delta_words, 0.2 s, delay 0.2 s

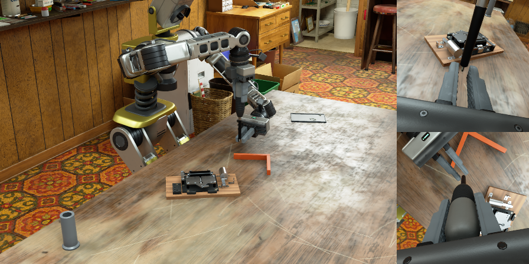R 133 600 1755, 4 100 3, 53 0 -85, 32. L 139 761 1766, -52 22 -82, -85 0 53, 13. Base. Camera 853, -1 38 92, 100 2 0

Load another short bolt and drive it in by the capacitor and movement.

R left 3 up 3 near 4 cw 1 close 32 L right 28 up 2 away 37 tipaway 2 cw 1 tipright 4 open 10 B500500500
